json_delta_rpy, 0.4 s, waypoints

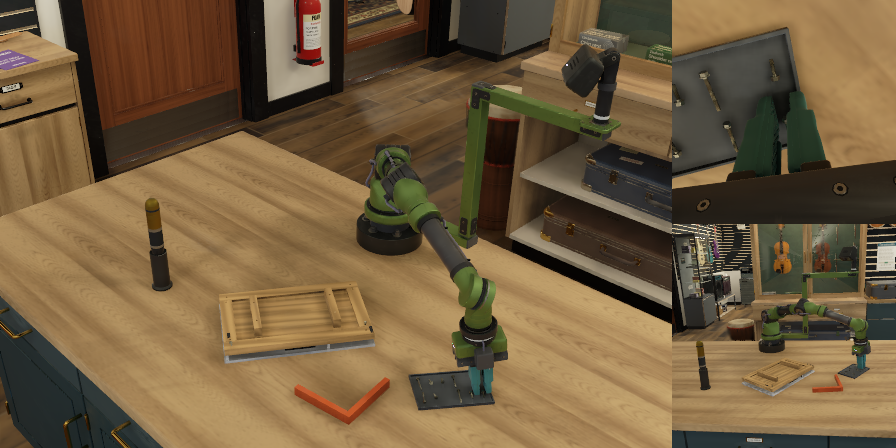R 303 511 17, -10 8 -99, -76 63 13, 12. Camera 1329 1145 1051, -61 -61 -50, -71 70 0

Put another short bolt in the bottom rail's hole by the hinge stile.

{"arm": {"position": {"x": -0.2, "y": 0.5, "z": 1.4}, "grip": 0.00}}
